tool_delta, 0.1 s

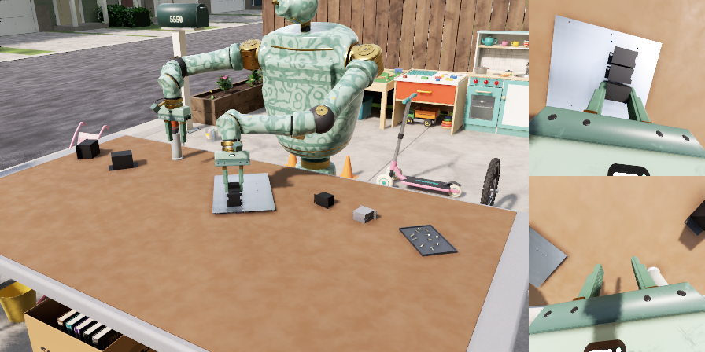R -335 530 1722, 0 100 0, -91 0 42, 50. L -115 620 1451, 2 94 -34, -100 0 -6, 35. Base. Camera 662, -1 37 93, 100 3 0

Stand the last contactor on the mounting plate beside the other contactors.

L500500503500500499490 B500500500
